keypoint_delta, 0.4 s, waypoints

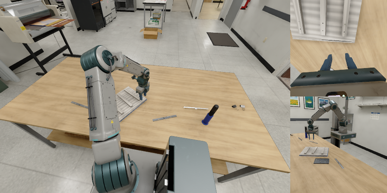R -16 661 621, 0 100 -1, 55 1 83, 42. Base. Head -80 47. Camera 785, 0 73 68, 100 0 0

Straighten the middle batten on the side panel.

R353543548490500509509500493 B500500500
